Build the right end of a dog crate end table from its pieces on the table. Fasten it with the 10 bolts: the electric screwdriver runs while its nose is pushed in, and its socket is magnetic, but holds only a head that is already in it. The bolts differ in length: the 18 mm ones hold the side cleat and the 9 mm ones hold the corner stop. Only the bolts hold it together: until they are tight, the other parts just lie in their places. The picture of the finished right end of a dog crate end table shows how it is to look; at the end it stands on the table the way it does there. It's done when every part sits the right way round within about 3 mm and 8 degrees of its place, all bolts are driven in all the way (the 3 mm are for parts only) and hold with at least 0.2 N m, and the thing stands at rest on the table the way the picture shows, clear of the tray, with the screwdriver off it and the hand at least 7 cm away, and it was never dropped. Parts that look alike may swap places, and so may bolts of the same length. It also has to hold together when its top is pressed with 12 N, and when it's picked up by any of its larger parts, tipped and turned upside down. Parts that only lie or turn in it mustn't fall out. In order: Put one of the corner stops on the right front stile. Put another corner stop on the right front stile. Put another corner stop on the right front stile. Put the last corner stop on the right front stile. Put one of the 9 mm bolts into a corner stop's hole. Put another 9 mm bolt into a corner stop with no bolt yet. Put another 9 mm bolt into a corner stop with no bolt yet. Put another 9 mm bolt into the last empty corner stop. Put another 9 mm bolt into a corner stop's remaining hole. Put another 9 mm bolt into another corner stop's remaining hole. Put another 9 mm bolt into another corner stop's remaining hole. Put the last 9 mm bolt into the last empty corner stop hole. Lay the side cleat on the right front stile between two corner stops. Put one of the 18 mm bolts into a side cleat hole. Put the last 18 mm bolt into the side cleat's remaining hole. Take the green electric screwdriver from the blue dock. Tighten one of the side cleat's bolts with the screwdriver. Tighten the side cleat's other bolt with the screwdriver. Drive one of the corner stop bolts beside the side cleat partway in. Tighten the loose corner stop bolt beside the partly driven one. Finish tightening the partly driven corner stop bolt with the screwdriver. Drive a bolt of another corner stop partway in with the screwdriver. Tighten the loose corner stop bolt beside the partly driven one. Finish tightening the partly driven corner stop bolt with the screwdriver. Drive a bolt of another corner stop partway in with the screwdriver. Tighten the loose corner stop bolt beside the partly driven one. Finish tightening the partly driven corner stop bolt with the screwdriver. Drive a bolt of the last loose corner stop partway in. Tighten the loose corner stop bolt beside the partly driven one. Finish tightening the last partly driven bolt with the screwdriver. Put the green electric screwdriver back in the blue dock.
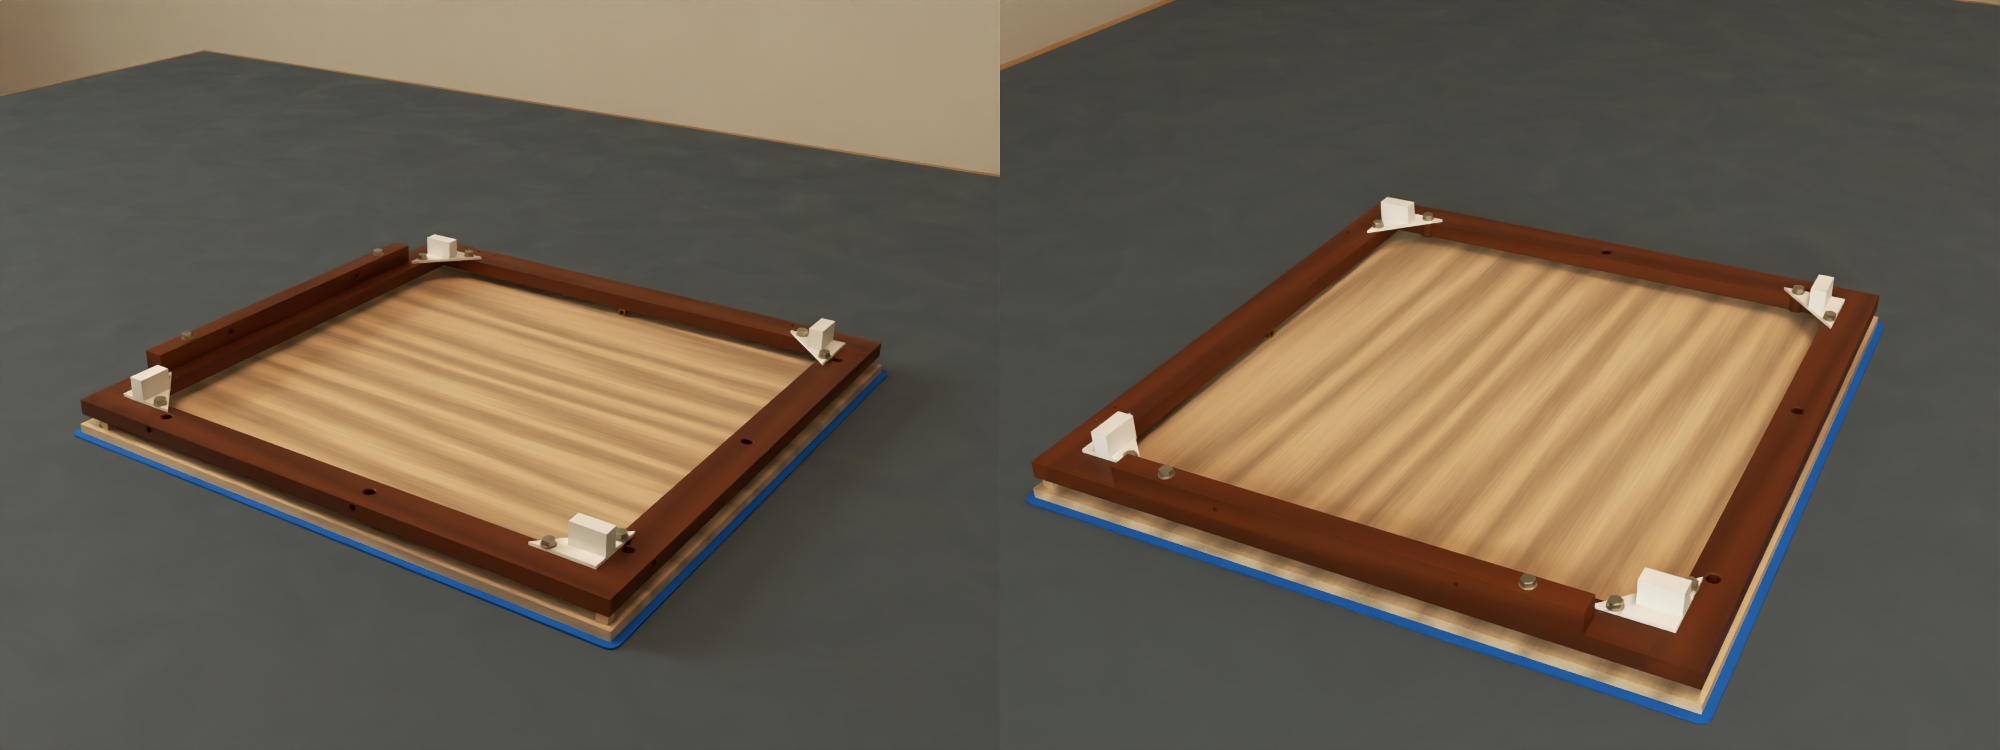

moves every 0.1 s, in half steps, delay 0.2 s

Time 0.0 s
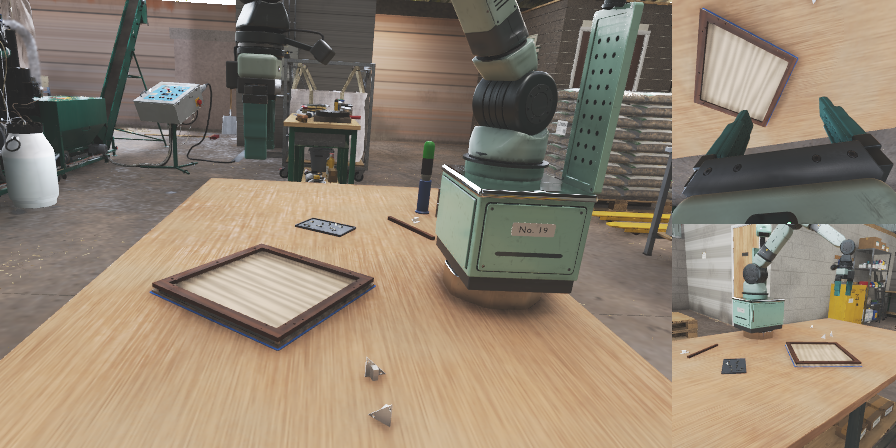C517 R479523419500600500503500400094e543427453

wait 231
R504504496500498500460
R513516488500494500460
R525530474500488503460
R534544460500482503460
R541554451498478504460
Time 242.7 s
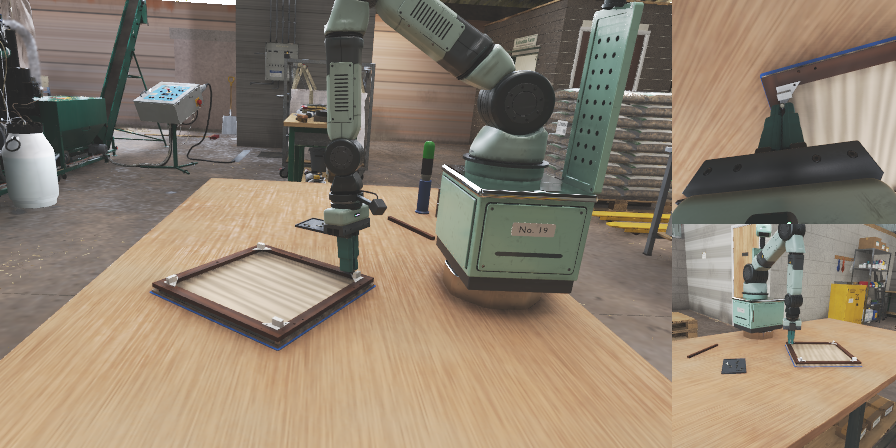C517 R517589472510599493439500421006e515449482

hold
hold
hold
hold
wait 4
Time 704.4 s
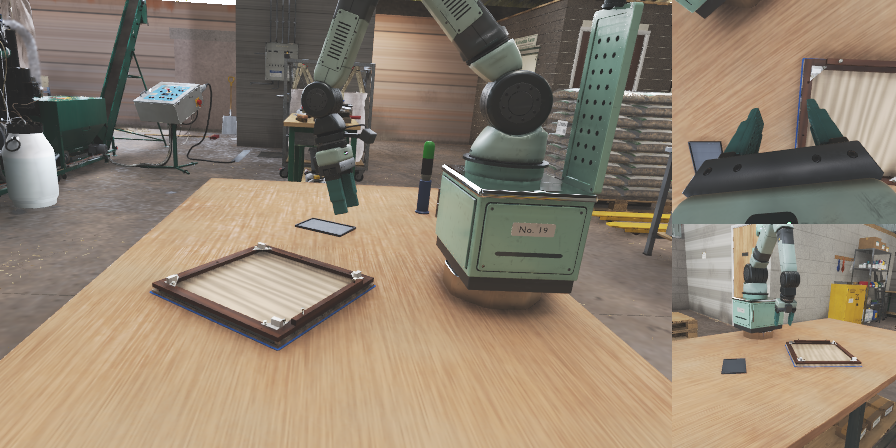C517 R516561492527596489466499406063e533430491

R549478591503490503500
R549478591501492504500
R549478588503492506500
R549476591503490506500
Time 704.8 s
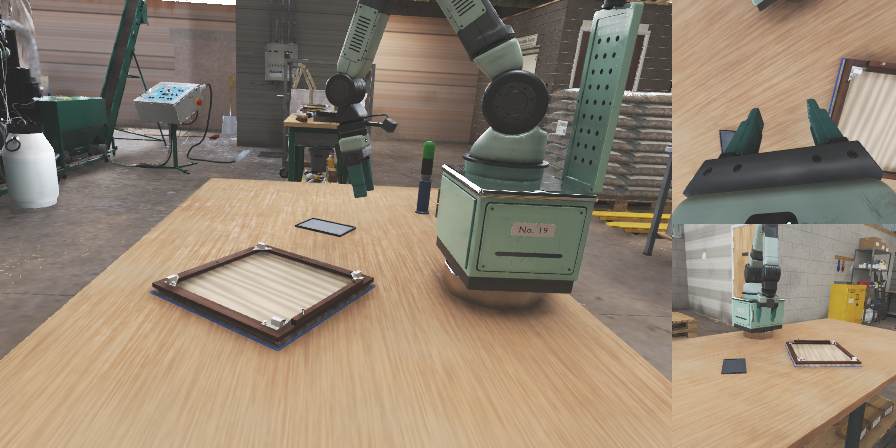C517 R526556512524597493473500404063e543425499

R551476592503490506500
R549476591503490506500
R548478589501490504500
R549480591501492504500
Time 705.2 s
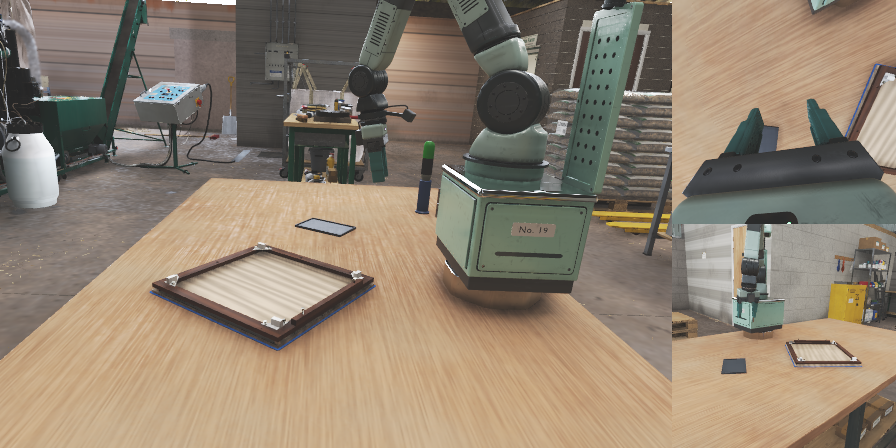C517 R537551532520598495480499402063e553422507

R549480594503492506500
R549478594503490506500
R548476589501490504500
R548476589500490506500
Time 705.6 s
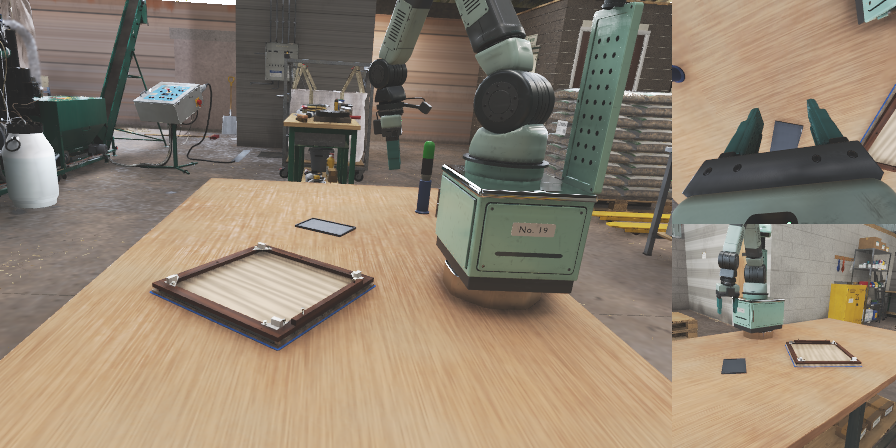C517 R548546552516599498487500401063e562421514

R545480589501490507500
R546480594503492506500
R545478592501492504500
R545478592500490506500
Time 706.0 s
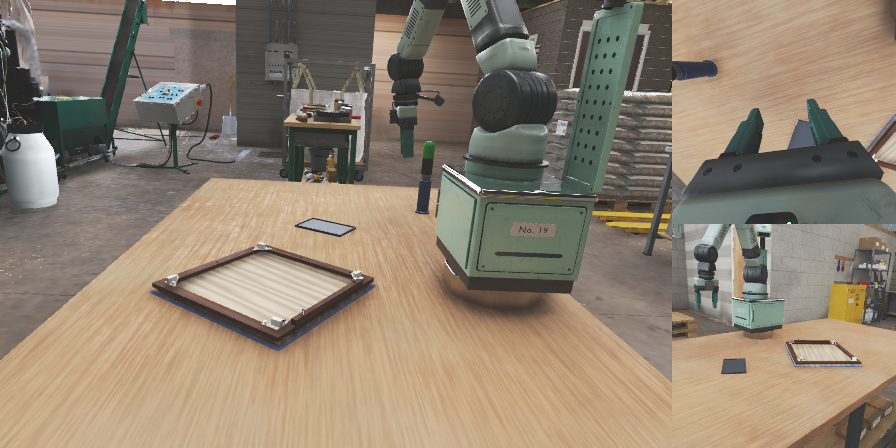C517 R558541572511599499495499400063e570422521

R541480591501490507500
R542478595501490507500
R539476595500490506500
R539478595500492506500
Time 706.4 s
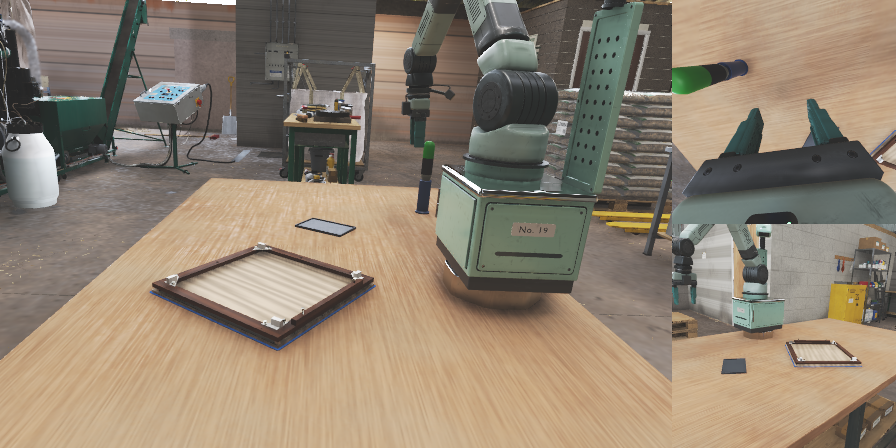C517 R568537592506600500502500400063e576426531

R539480592501492507500
R535482579501492504500
R528484562501494504500
R516490537500496503500
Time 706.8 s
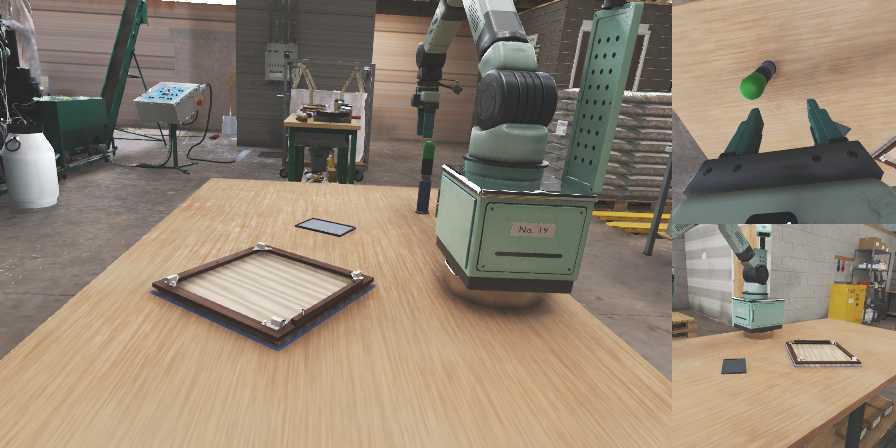C517 R576532612502600500509499400063e582433542

hold
R500500503
hold
hold
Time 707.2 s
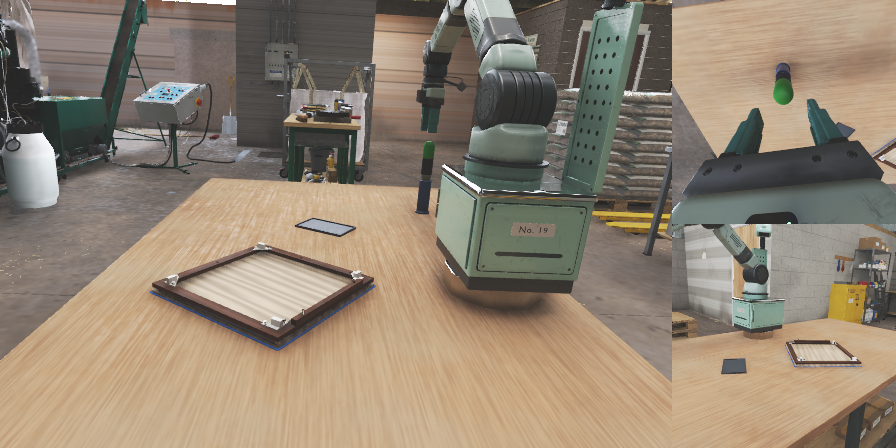C517 R580529621500600499512499401063e585438547

R500500500
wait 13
R503512500
R507530499
R511546498
R511554498501498499500
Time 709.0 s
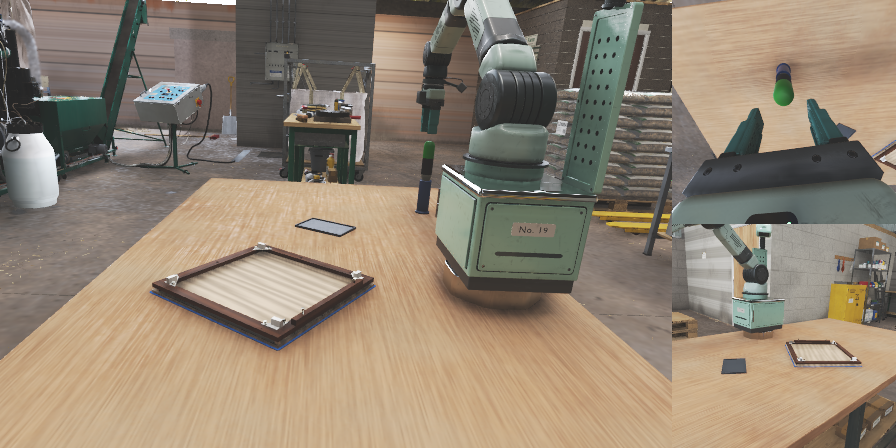C517 R580530621500600500512500401063e585438547

R507556499
R504554499500500500500
R501554499
R499552501
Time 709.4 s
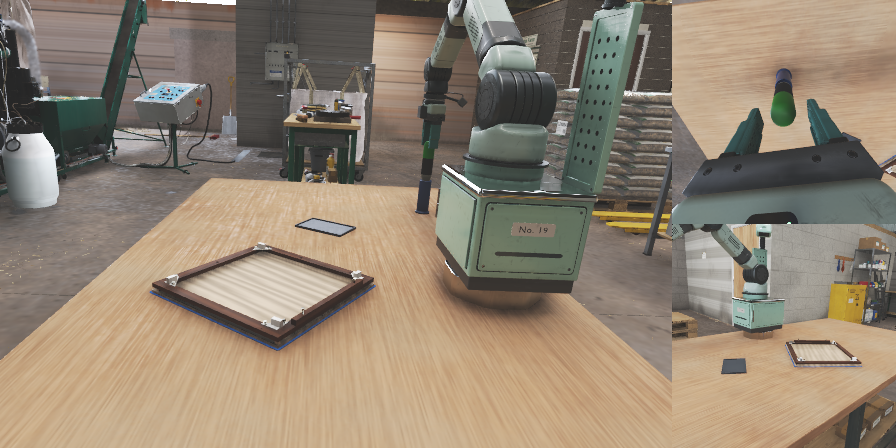C517 R582543621500600500513500401063e586442550

R499548501
R501542499
R503528500
hold
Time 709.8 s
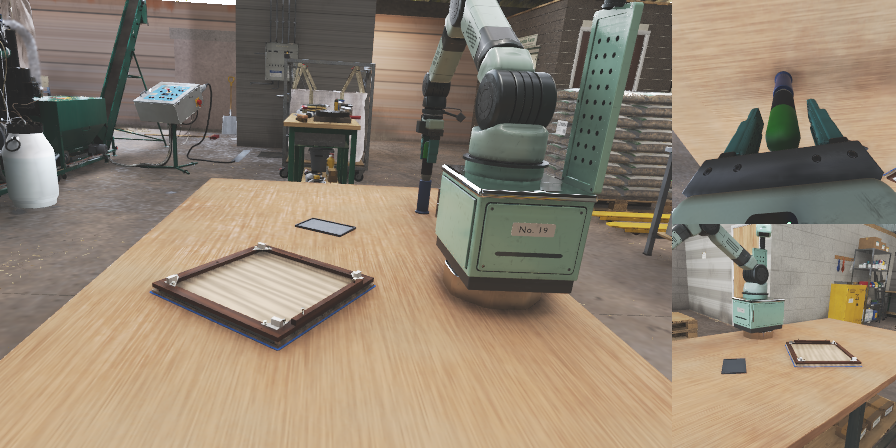C517 R582554621500600500513500401063e586447554

R500502500
R500500500500500500460
R500500500500500500460
R500500500500500500460
R500500500500500500460
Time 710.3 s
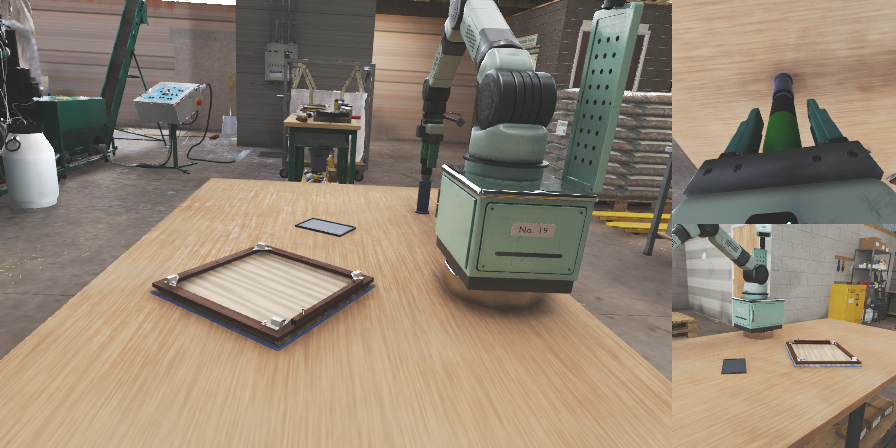C517 R583556621500600500513500401063e586449555

R500500500500500500460
R500500497500500500490
R500500497500500500490
R500500497499500499490
